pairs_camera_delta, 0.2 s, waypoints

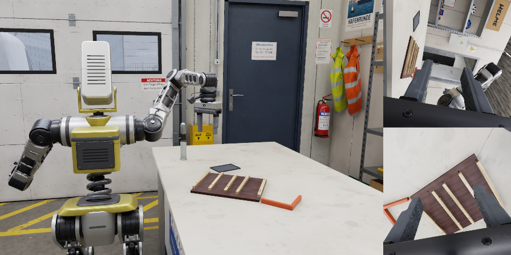R 66 11 1285, 0 98 18, -75 -12 65, 70. L -527 42 1644, 98 -3 18, 0 -98 -17, 40. Base. Camera 1301, 0 -98 -17

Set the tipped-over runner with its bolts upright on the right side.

R: position x=-11 y=+3 z=+28 rotation rx=+0.0 ry=-8.4 rz=-1.5 | L: position x=+0 y=+0 z=+0 rotation rx=-0.1 ry=+0.0 rz=+0.0
